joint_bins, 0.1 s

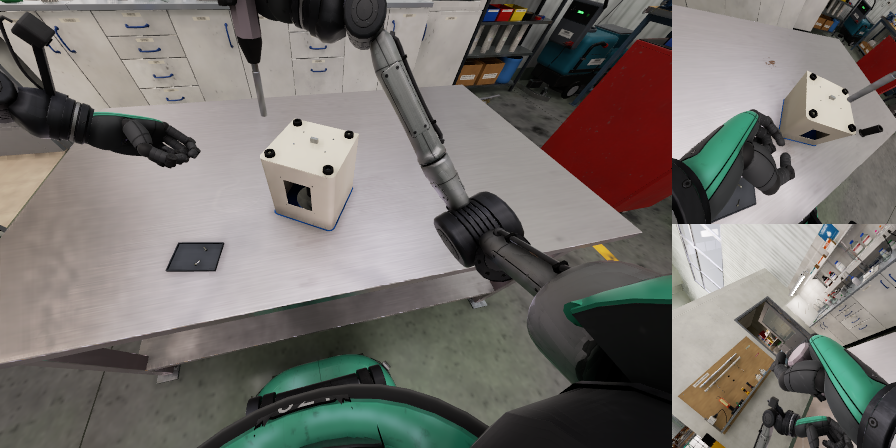R joints 59 16 -27 99 81 -38 58, 552 71 488, -18 98 9, 97 16 20, 0, tips 36 65 102, 20 36 70, 5 35 71, -9 30 68, -21 28 67. L joints 59 51 -38 90 103 -76 39, 527 159 233, -44 -72 -53, -89 25 39, 4, tips 17 -33 107, 18 -61 108, 6 -43 74, -10 -40 66, -22 -39 59. Torso joints 228. Base. Camera 140 -18 509, 57 -15 -81, -22 -98 3

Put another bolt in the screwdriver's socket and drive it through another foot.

121 130 130 135 129 131 127 0 128 128 128 128 128 128 128 128 128 128 128 128 128 128 128 131 123 125 120 126 118 105 9 128 128 128 128 128 128 128 128 128 128 128 128 128 128 128 128 128 128 128
